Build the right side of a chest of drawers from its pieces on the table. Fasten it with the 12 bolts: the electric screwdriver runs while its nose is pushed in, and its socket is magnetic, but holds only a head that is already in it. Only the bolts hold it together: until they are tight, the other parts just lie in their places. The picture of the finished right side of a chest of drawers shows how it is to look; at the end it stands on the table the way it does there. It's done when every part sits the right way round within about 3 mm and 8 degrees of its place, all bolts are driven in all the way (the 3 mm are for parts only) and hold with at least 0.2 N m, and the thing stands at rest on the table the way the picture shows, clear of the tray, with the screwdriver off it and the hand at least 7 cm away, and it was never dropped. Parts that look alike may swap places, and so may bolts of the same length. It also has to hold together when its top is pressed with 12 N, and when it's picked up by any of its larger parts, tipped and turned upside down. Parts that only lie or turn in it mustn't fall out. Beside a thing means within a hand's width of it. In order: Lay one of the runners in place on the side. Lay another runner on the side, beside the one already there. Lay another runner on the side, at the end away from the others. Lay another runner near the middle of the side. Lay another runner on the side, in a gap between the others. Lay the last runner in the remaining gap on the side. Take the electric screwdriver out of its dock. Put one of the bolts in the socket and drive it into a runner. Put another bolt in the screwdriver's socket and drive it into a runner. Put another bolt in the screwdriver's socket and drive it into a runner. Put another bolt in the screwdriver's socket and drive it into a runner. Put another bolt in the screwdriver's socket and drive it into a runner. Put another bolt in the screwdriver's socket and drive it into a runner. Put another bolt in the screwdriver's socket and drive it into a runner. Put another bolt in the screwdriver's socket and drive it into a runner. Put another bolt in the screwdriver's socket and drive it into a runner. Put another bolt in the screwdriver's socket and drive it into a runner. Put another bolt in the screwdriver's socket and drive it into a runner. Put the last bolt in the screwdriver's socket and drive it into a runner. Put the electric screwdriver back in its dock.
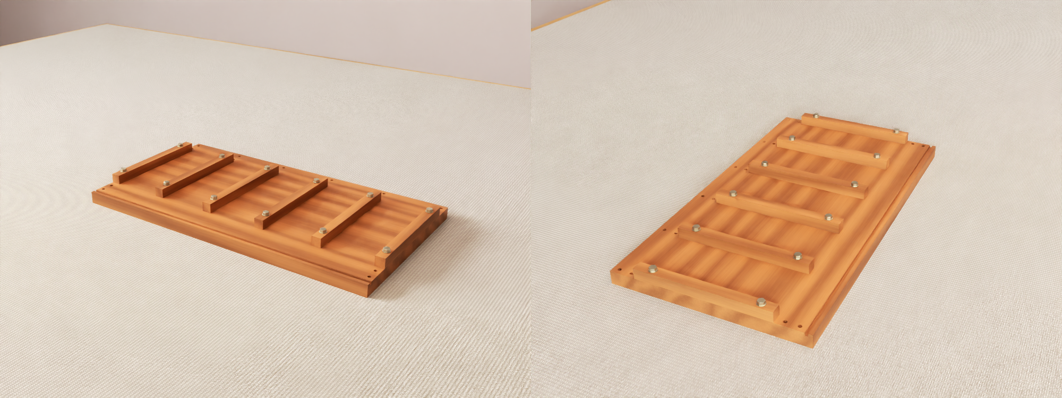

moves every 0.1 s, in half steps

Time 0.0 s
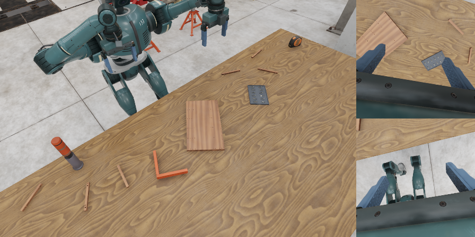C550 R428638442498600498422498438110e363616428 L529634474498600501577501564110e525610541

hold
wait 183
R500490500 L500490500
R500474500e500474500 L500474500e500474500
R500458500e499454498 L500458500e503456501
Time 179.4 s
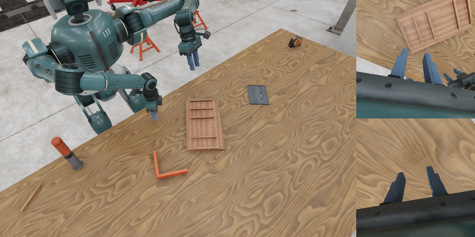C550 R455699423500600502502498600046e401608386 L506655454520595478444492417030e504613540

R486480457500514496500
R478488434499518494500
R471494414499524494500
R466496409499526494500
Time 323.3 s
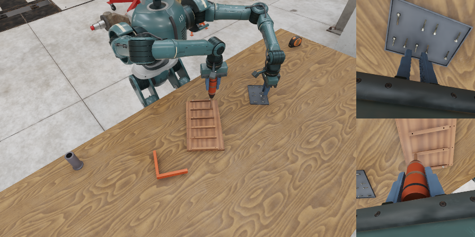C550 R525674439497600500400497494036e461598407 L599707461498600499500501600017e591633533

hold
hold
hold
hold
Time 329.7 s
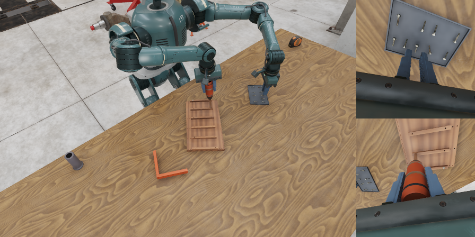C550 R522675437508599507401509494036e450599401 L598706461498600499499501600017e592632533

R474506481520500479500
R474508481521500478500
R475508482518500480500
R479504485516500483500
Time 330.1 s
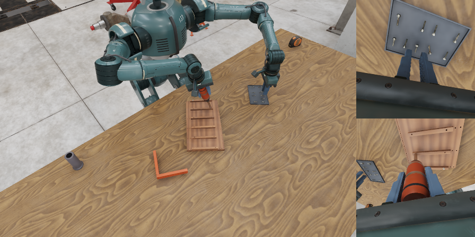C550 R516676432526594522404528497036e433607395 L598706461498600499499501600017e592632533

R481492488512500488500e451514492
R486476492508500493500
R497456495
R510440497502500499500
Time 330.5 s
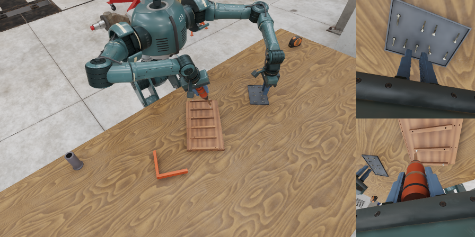C550 R514670430530592526405532498036e425608394 L598706461498600499499501600017e592631533

R527430498501500497500
R545424501502500496500
R558424500502500496500e543470513
R563430499502500496500
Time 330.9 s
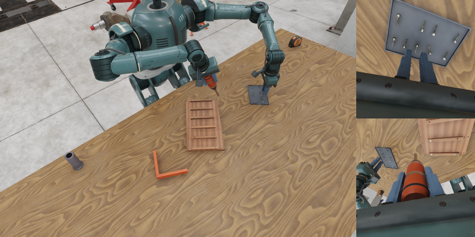C550 R524654430532590528406534499036e431603396 L598707461498600499499501600017e592631533

R559444501501500495500
R550466505502500496500
R537490508502500496500
R524512509
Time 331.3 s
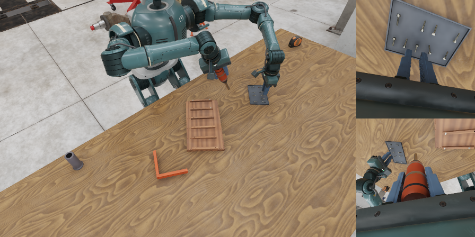C550 R534649432534589529407536499036e440601398 L598706461498600499499501600017e592632533

R514520508
R507516508
R502508503
hold
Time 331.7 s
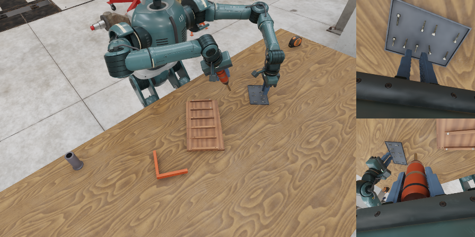C550 R535652433534589529407536499036e442602398 L598706461498600499499501600017e592632533

R500500500
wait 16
L500502500500500500493
L500506500
L503512501
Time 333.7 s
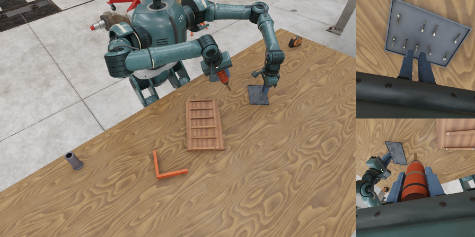C550 R536652433534589529407536499036e442602398 L598707461498600499499501600009e592632533

L503518501500502500500
L501522502
L501520502
L501516502
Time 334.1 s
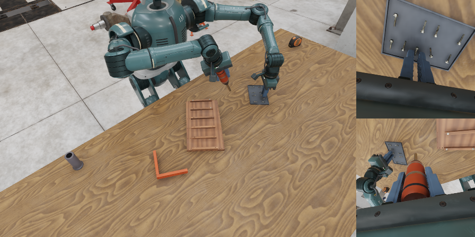C550 R536652433534589529407536499036e442602398 L599711461498600499500501600009e591634533

L500512500
L500510500
L501508502
hold
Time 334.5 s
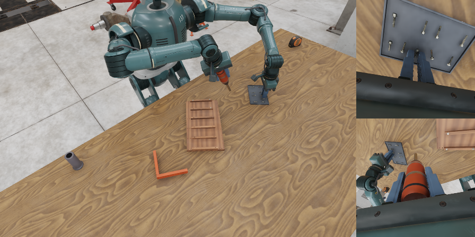C550 R535652433535589529407536499036e442602398 L599713461498600499500501600009e591634532

R500498500
L501504502500500500491
hold
L500504500
hold
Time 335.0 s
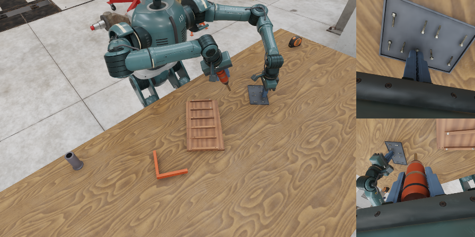C550 R535652433534589529407536499036e442602398 L599713461498600499500501600002e591634533

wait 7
L500500500
L500492500
L497478499
L492464498499498503500
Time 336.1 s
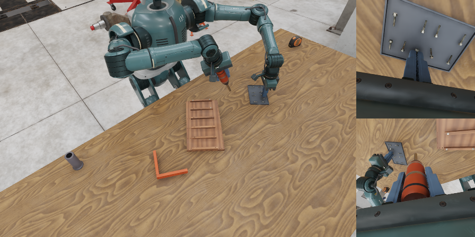C550 R536652433534589529407536499036e442602398 L599711461498600499500501600002e591634533

L480458494495492508500
L462460488489486516500
L445470482485480525500
L434480479480474533500
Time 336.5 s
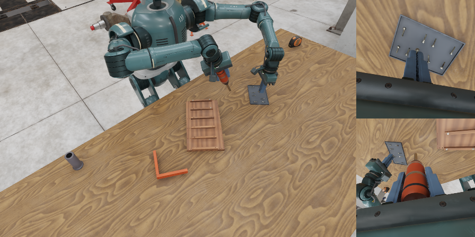C550 R535652433534589529407536499036e442602398 L591703458487599491489508599002e592632536

L425484477481470537500
L423482477480470540500
L421482473482470544500e498512524
L422482472483472545500
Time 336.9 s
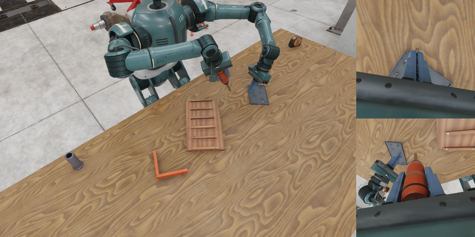C550 R536652433534589529407536499036e442602398 L574699453464589472464515592002e592635542

L425480473485474544500
L427478476488474545500
L431476479490476546500
L437478482491480543500
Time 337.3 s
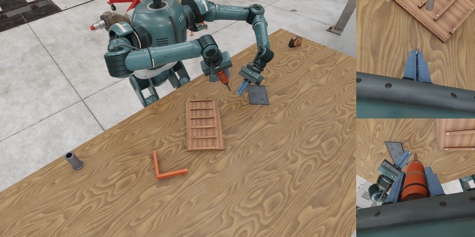C550 R535652433534589529407536499036e442602398 L558694447444569455443507582002e591640545

L454484486494486532500
L470490490496492521500
L482494494497496511500
L493498500499498505500
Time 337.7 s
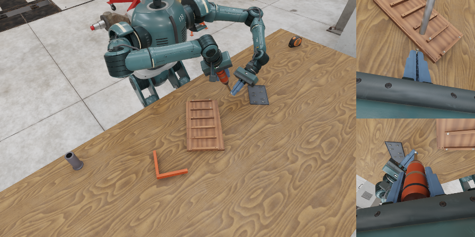C550 R535652433534589529407536499036e442602398 L550692445436557448436499577002e590643546

hold
hold
hold
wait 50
L497498499
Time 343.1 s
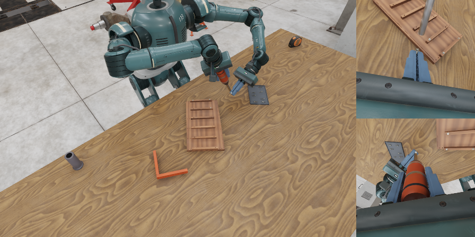C550 R535652433534589529407536499036e442602398 L550692445436556448436499577002e590643547

L496494498
L495488496
L494484494
L493480492
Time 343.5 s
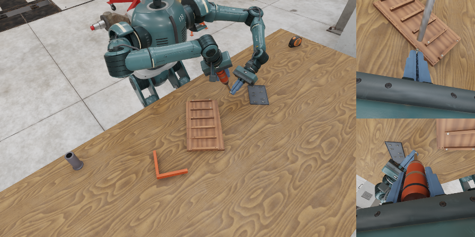C550 R536652433534589529407536499036e442602398 L549689444436556448436499577002e590642546

L493480492
L494484494
L495486496
L496490498
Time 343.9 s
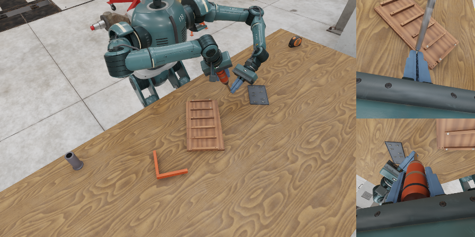C550 R536652433534589529407536499036e442602398 L548686443436556448436499577002e591641545

L497494499
L497496499
hold
hold
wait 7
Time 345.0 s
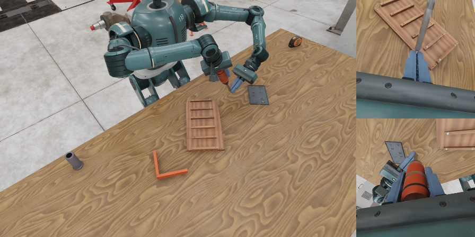C550 R535652433534589529407536499036e442602398 L547685442436557448436499577002e591641545

R500500500498494497500
R501498502494484494500
R501498502487470489500
R501500502481454484500 L500498500
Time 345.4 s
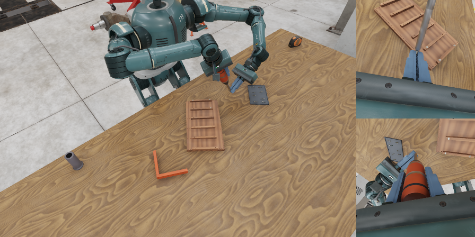C550 R535652433534589529411540481036e442602398 L547685442436557448436499577002e591641545

R500502500476440480500
R500502500472432477500e501516497
R500500500471430475500 Le502494499
R500496500471430475500
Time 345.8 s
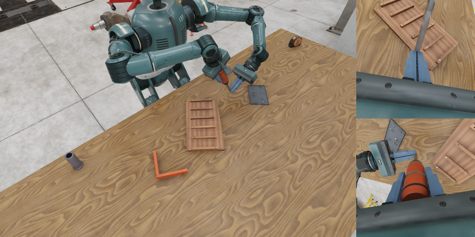C550 R535652433536589528441545433036e442606396 L547685442436556448436499577001e591641545

R500496500473436479500
R500500500475444482500 L498502501
R500500500483458487500
R498500501489474490500
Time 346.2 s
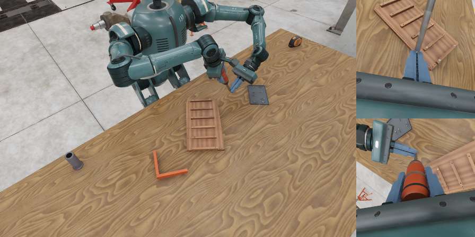C550 R535652433536589527475538411036e443610396 L547685442436556448436499577002e591640545

R500498500495488496500
R500498500
R500498500500500500500
hold
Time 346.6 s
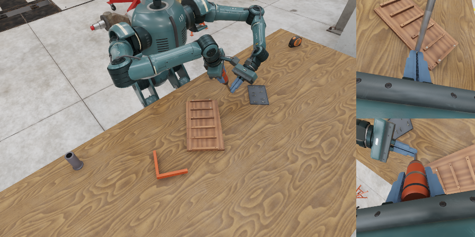C550 R535652433536589527478537409036e443610395 L547685442436556448436499577002e591640545

hold
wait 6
L500502500500500500515
hold
hold
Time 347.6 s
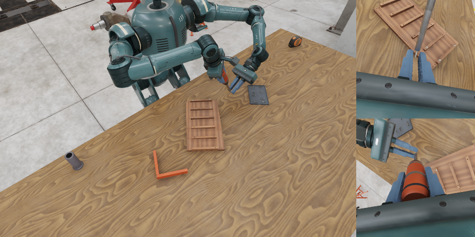C550 R535652432536589527478536409036e443610395 L547685442436556448436499577016e591640545

hold
hold
L502496503
L507494508
L518490515
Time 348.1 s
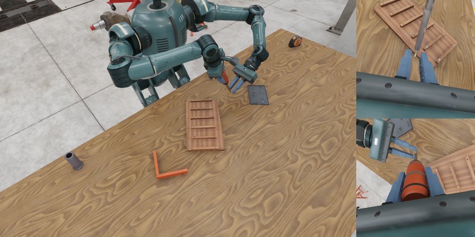C550 R535652433536589527478536409036e443610396 L548685443436556448436499577017e591640545

L529486520503498501500
L534490521513492502500
L536496520521486504500
R495500499501504502500 L534504514531478505500
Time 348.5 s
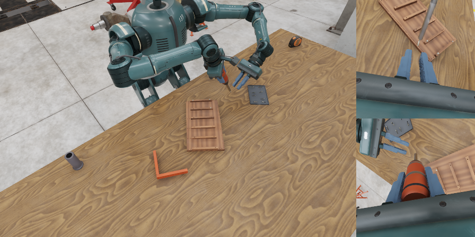C550 R535652433536589527478536409036e443610396 L555683448438560449432491573017e591638550

R488500500501510506500 L531510509539470507500
R478500502501520513500 L531514505544466506500
R468502505503530520500e490472506 L530516503544464506500
R461508509503540524500 L528516504541462506500
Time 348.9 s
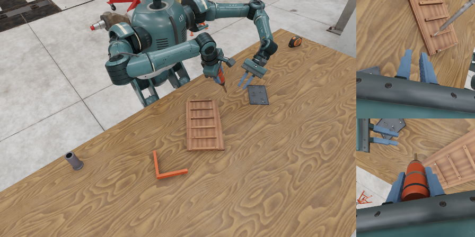C550 R531653433531592523462535414036e442607396 L562686449446572455418469548017e591634547

R453512512502548527500 L531516505540458504500e502476485
R451512511502550527500 L532516506539458502500
R451510509499550526500 L530514507538458500500
R452510506498552524500 L530514507538456500500
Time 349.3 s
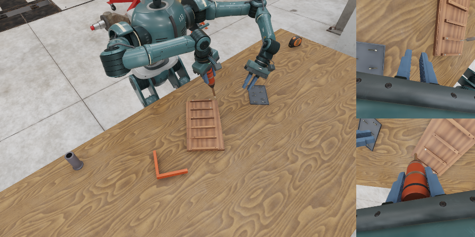C550 R520656435519597515428524435036e439600398 L568689451458583463410458509017e592630544

R452510506496552524500 L531512505535454500500
R450510510496554524500e493466516 L531514505534452498500
R449510512495552522500 L531514505533452496500
R452512510493548519500 L530512507530452496500e499480479
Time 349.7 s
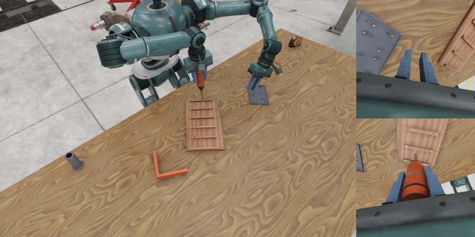C550 R509659437506600506405508468036e438593401 L575692452470591473414462467017e592627540

R459518506490542515500 L530512507529452494500
R470522504493532511500 L530514507526450493500
R482524504497520507500 L534514505525450492500
R491520501499510503500 L531512505524450490500
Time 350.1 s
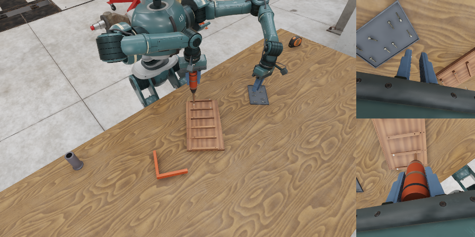C550 R503664438498600500400498492036e438591402 L582695453483597483432476431017e592623535

R497516499499504503500 L528512504522448489500
R500508500 L529514506521448488500
L532514506518448487500
L528518504516454488500e496490474
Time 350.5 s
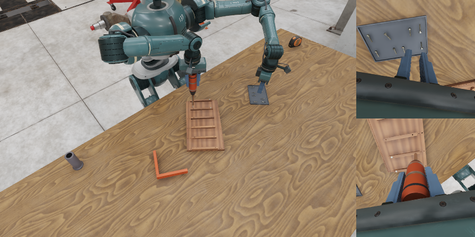C550 R502666438497600500400497494036e439591402 L589698455496600494463493408017e591621530

L522524505513462490500
L516532504508474493500
L512534504504486495500
L504528502502494496500
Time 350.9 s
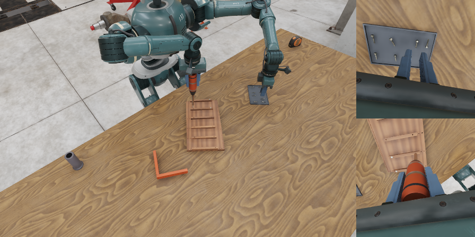C550 R502666438497600500400497494036e440591402 L593704455502600501483501402017e590622526

L498518501
L499508498
hold
L500500500
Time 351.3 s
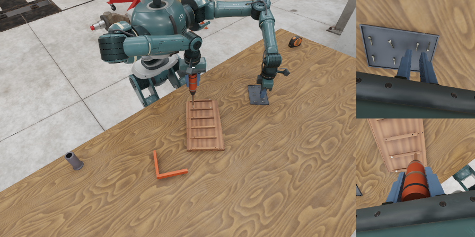C550 R502666438497600500400497494036e440591402 L593707455502600501483502401017e590623525

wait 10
R500500500
R501502502
R501506502
R499508503
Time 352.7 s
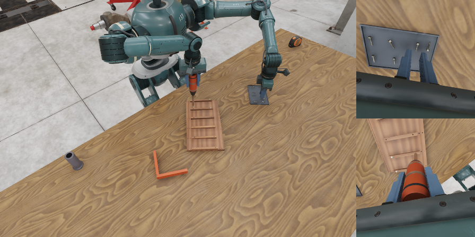C550 R503667438497600500400497494036e440591402 L593707455502600501483502401017e590623525

R500508504
R500508504
R499506503
R499506503
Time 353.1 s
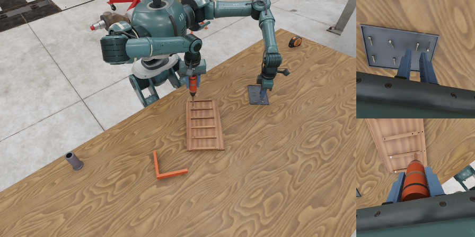C550 R502669439497600500400497494036e441592402 L593707455502600501483502401017e590623525

hold
R500502500
hold
R500502500
